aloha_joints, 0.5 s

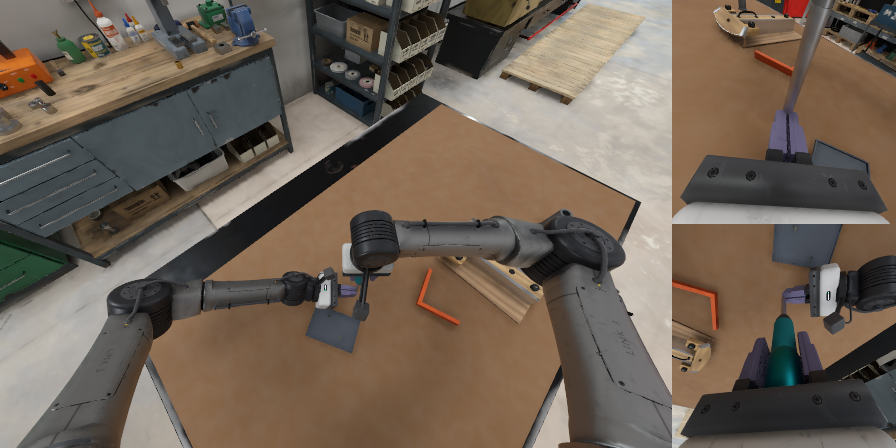R joints 76 28 -84 123 78 -96 93, 391 -60 264, 2 0 -100, -1 100 0, 34. L joints 53 30 -103 95 -1 14 -132, 390 -46 75, 1 -96 -27, -100 -1 0, 1. Torso joints 392. Base. Head 0 60. Camera 227 0 765, 50 0 -87, 0 -100 0
[0.917, 0.525, -1.796, 1.662, -0.014, 0.250, -2.303, 0.01, 1.324, 0.495, -1.465, 2.139, 1.363, -1.682, 1.618, 0.36, 0.392, 0.000, 0.000, 0.000, 0.001, 1.046]

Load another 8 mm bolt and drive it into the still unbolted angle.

[0.914, 0.526, -1.790, 1.663, -0.014, 0.255, -2.305, 0.00, 1.328, 0.501, -1.456, 2.147, 1.368, -1.681, 1.619, 0.00, 0.392, 0.000, 0.000, 0.000, 0.002, 1.046]
